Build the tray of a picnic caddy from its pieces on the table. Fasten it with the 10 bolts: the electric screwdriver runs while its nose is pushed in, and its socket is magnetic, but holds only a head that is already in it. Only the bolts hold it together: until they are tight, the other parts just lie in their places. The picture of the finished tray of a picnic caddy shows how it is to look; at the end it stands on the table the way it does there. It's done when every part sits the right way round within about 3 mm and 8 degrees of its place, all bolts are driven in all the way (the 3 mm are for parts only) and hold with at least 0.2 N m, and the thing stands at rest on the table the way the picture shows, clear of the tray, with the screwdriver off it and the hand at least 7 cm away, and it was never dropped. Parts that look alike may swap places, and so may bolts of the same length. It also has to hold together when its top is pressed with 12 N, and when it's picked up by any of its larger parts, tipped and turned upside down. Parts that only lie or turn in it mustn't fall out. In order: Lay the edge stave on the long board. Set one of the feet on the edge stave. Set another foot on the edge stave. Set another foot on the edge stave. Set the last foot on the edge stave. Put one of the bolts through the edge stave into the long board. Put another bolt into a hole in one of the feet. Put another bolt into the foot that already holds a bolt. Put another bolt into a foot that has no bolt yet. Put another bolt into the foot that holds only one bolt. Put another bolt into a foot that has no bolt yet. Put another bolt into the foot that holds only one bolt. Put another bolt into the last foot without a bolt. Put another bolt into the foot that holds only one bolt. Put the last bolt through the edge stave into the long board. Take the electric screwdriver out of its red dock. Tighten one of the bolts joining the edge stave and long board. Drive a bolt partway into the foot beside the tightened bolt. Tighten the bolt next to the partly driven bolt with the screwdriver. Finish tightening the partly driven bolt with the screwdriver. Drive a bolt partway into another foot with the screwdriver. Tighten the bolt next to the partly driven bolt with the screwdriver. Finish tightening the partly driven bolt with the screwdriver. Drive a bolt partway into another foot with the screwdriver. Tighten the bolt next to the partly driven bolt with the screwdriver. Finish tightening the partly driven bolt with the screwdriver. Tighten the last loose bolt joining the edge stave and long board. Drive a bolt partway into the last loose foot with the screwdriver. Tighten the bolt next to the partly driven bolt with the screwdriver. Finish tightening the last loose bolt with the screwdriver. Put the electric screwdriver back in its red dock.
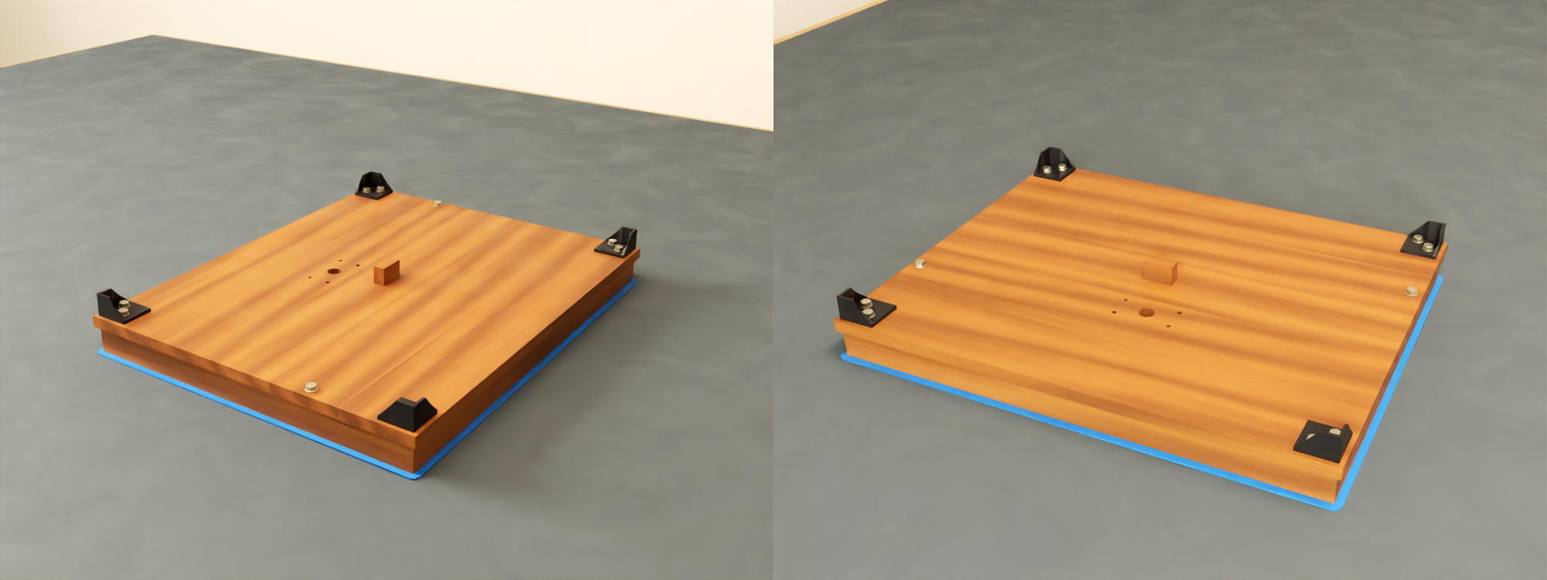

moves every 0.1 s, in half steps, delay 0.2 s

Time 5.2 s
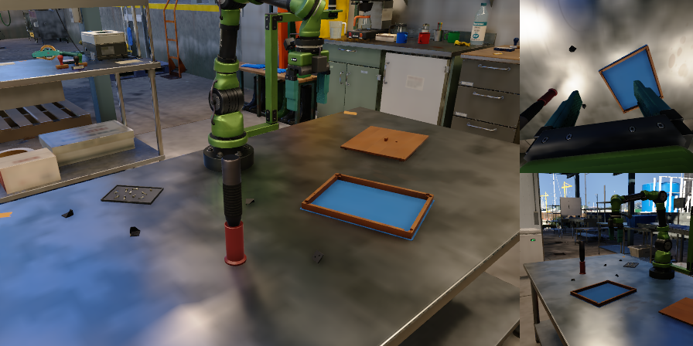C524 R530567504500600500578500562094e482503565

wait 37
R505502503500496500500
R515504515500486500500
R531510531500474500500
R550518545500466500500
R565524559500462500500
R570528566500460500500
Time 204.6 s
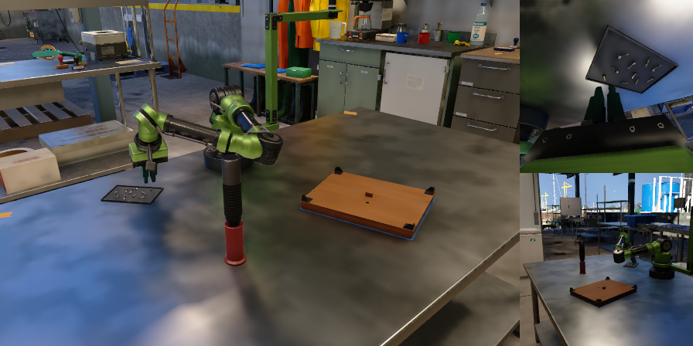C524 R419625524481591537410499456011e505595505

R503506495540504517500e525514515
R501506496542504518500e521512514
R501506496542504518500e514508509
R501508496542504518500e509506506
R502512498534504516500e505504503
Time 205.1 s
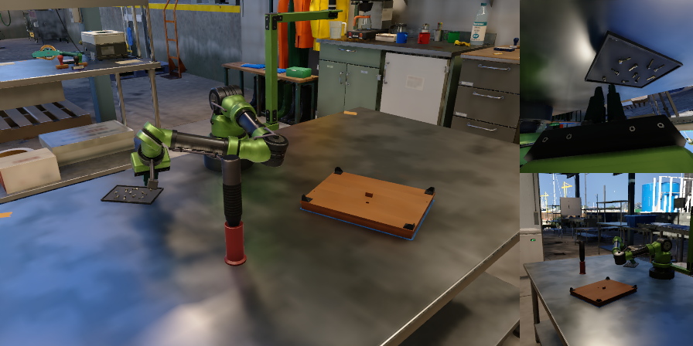C524 R420626523473576559409500459011e509597508

R502514500518502509500
R500512500e500496500
R500510500
R500506498e501484496
R500504498
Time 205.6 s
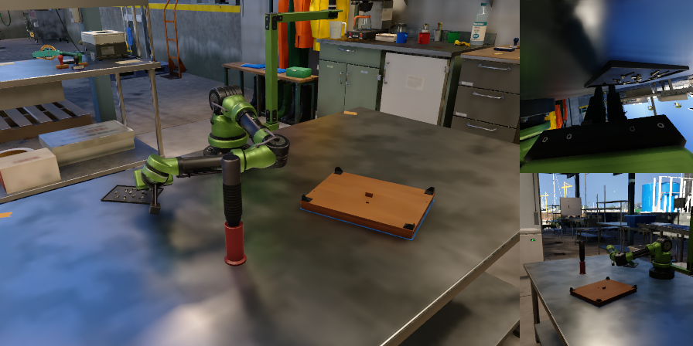C524 R420629523468556576408500461011e510598509

R500502500500500500489e502488498
hold
hold
hold
hold
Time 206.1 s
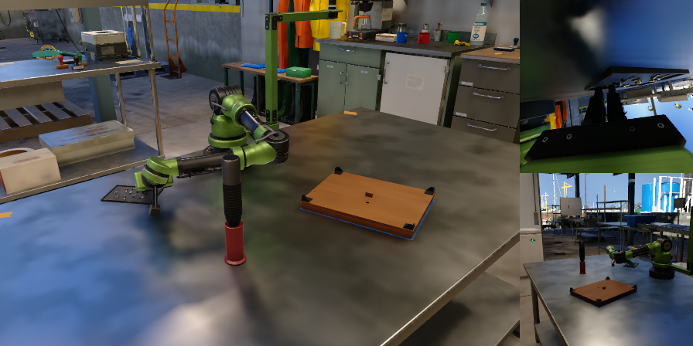C524 R420630522468556576408500461011e510595508

hold
hold
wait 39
R500498500
R504478497498498498500
R509458494493494497500
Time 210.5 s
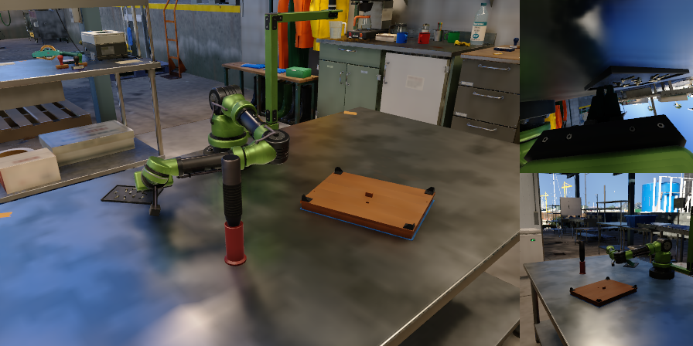C524 R420630522468556576408500461005e510595508

R530456478482484491500
R555464461471474485500
R570470454468472484500
R578478452472472481500e565444550
R583484455474474481500
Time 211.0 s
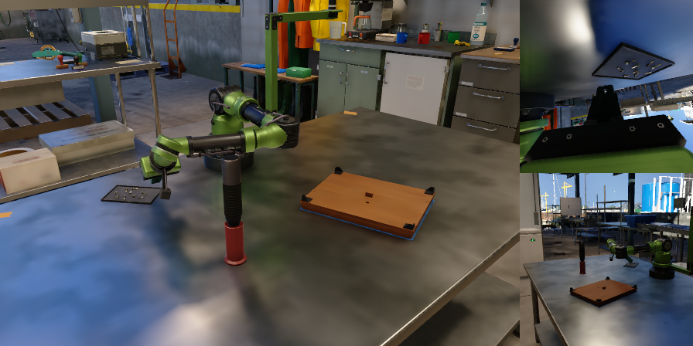C524 R427621517463568563413499450005e519584512

R586488459474476481500
R588488462475476478500
R589490466479476478500
R592492470479476478500
R595494473479476476500e531466563
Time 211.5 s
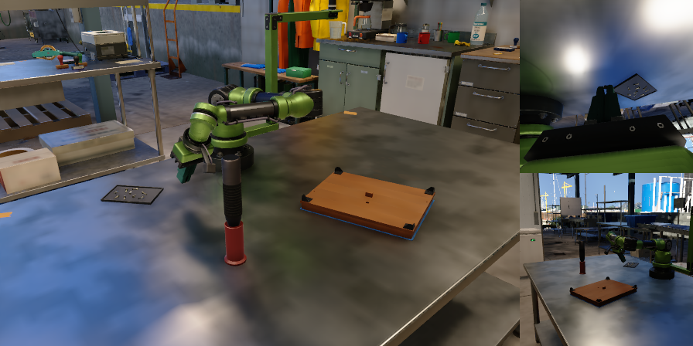C524 R450616505465588533428498430005e535569528

R594494479481476475500
R595492483483476475500
R598494489485476474500
R598498493487476474500
R597500497486476472500
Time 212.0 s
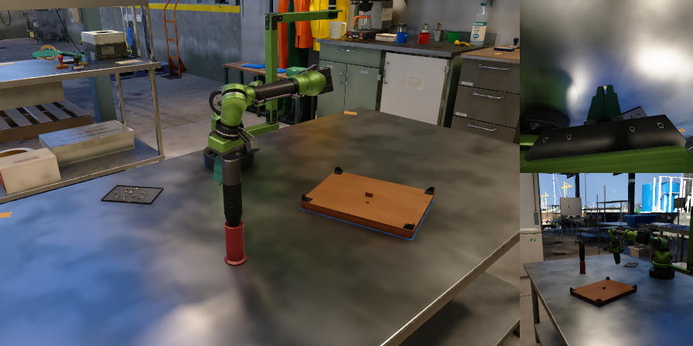C524 R476614499481598509446498416005e544559546

R598500503488476472500e507482558
R598502509488476472500
R596502514490476469500
R595504518491474467500
R592506521491474467500
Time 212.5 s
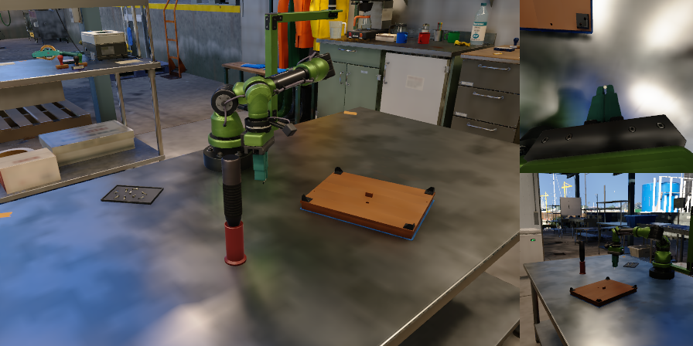C524 R503614499506600495467497406005e547553563

R580510521494476469500e495484527
R565518522496476470500
R542528514498482478500
R520532508498490488500
R505522503499496494500
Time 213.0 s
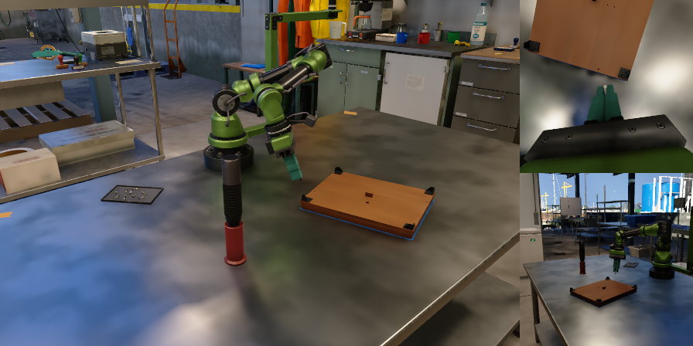C524 R527617504537593494490497401005e545547572

R500510502
hold
hold
hold
hold
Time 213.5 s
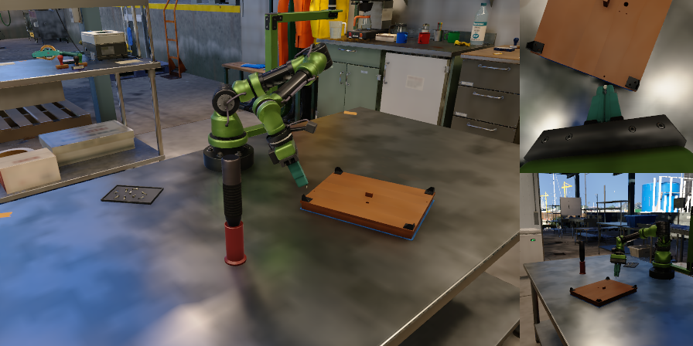C524 R529622505543590495494497400005e545548571

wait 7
R508502498
R524506497
R530508498
R522508498
R510508498
R504508499
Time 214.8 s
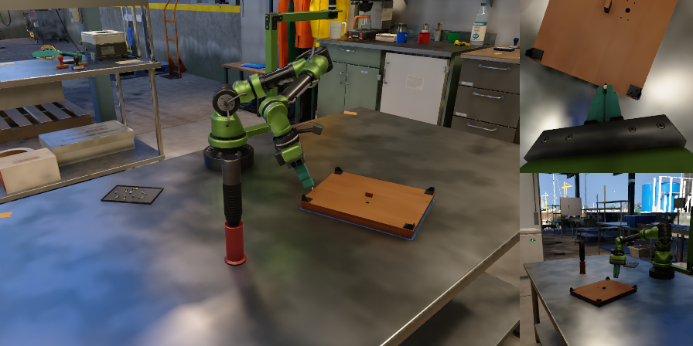C524 R534623505543590495495497400005e547550573

R500506500
R500506500
hold
R500506502
hold
hold
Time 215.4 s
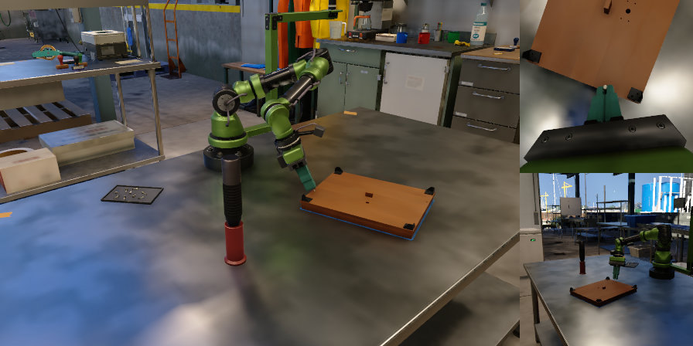C524 R535624505543590494494497400005e547552573

R500508500
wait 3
R500506502
R498504502
R498502502
R496502501500500502500
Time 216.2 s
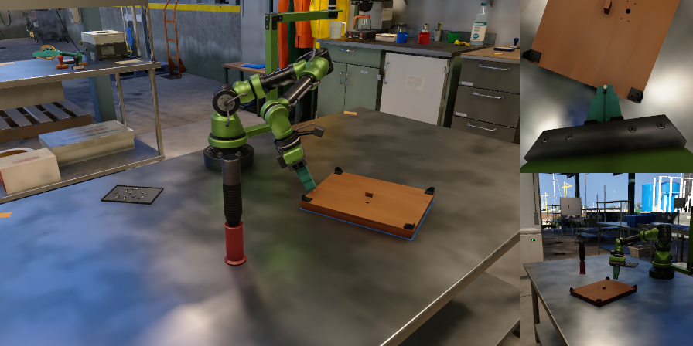C524 R535624505543590494494497400005e547552573

hold
R500502498
hold
R502502498
R502502500
hold
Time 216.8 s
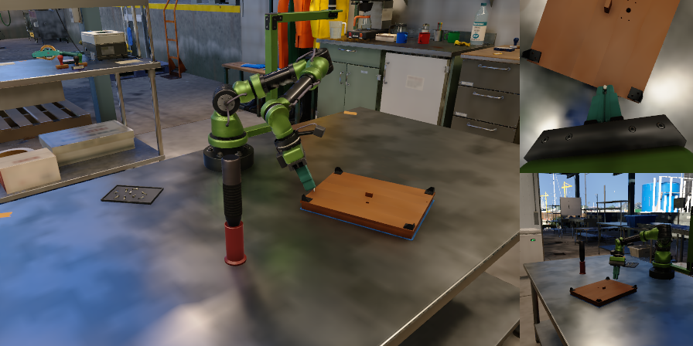C524 R535624505543590495495497400005e547552573

R500502502
hold
R498502502
R498504500
hold
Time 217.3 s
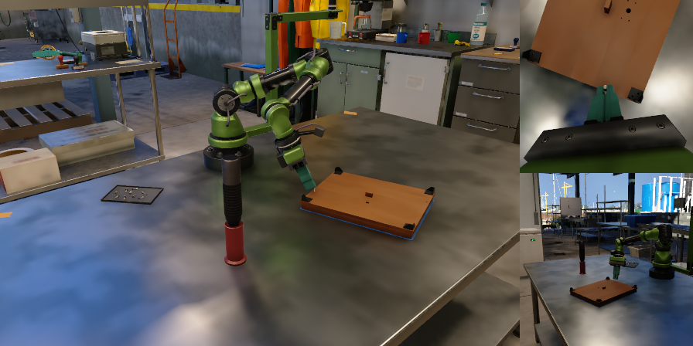C524 R535624505543590494494497400005e547552573

R500502498
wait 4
R500500500500500500514
R500500500500500500506
hold
hold
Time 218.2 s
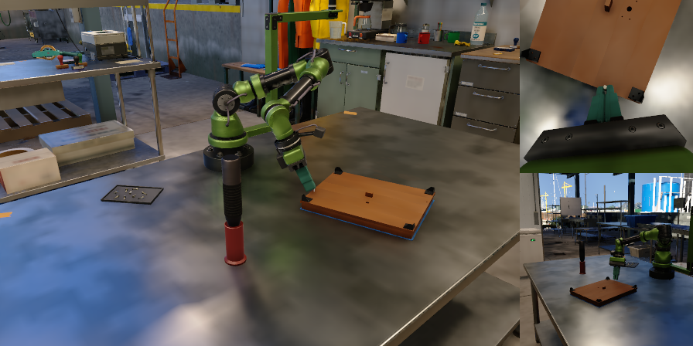C524 R535625505543590495495497400005e547552573

hold
hold
hold
hold
hold
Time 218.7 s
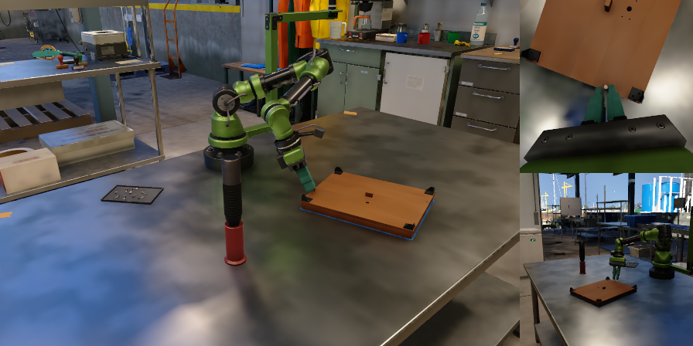C524 R535625505543590495495497400011e547552573

hold
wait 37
R498492500500502502500
R493474497500504502500e498494509
R480464490501510506500
R448470476503522514500
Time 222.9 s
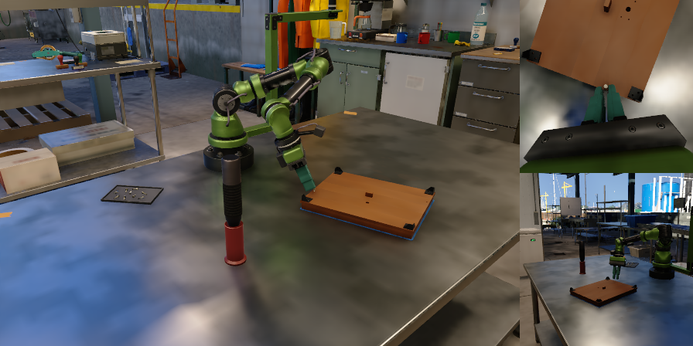C524 R534622505542591494493497400011e547551574

R422478466504532520500
R409484465504532520500
R404490468505530517500
R401494475507530517500e494508438
R400496479507528517500
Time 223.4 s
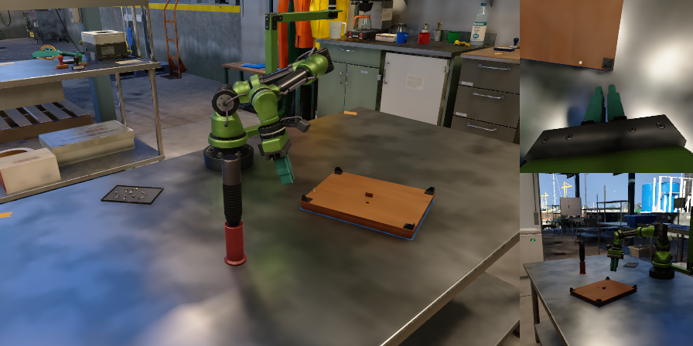C524 R513616497525596489468498405011e546550564

R399496483507528517500
R398498490507528515500
R397498496509526515500
R396498500509526515500
R396498502509526515500e468512429
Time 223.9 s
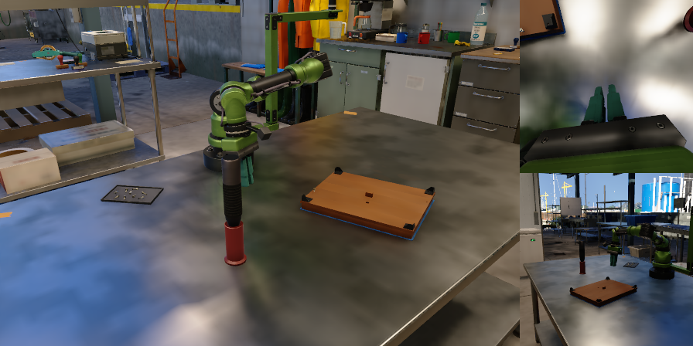C524 R488616493510599492446498416011e542551549

R395500506511526512500
R396502512511526512500
R400502518513526512500
R400502522513526512500
R401502526513526512500e445520437
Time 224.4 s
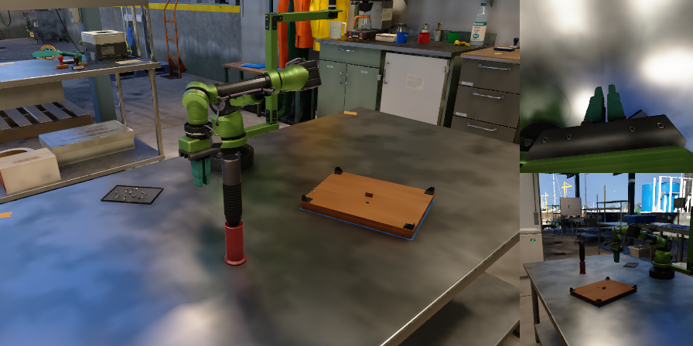C524 R459615495497600501427499432011e532553530

R404502531514528509500
R405502537514528509500
R408504541514528509500
R409506544516528509500e427528451
R412508548518528507500
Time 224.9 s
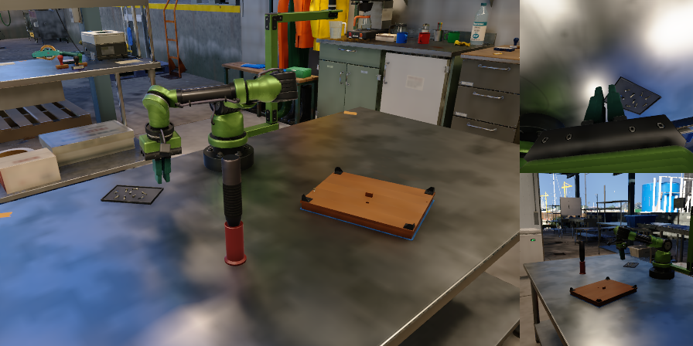C524 R432616504490598517411499453011e515557513

R418510551518530507500
R428514549517530505500
R445522539515526503500
R468532525511518504500e462544483
R486532511507510503500
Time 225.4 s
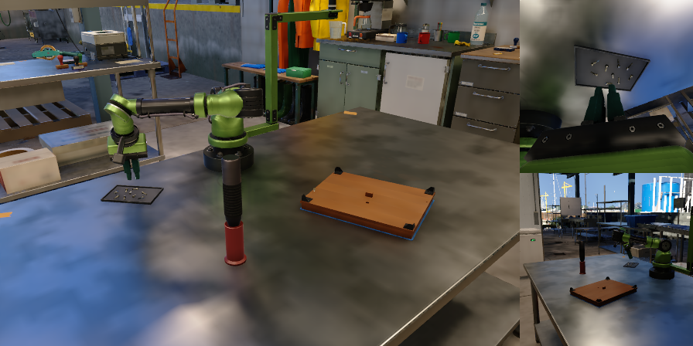C524 R409620518494593536402500482011e490565500

R495520505
R500508500
hold
R500500500
hold
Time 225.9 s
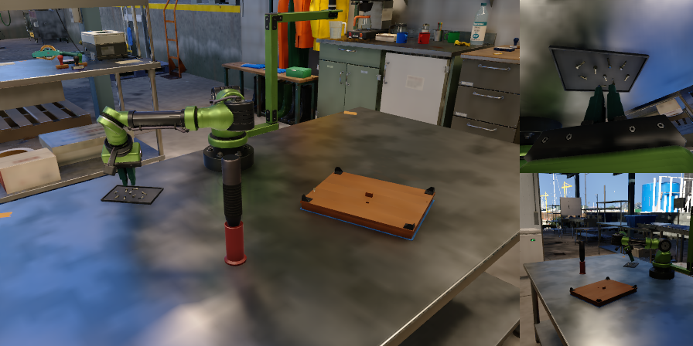C524 R407625520494592539401500487011e488571499

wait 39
R500502498515500501500
R500504498534498506500
R499506496544498508500
R499508496546498507500
R499508496546498505500
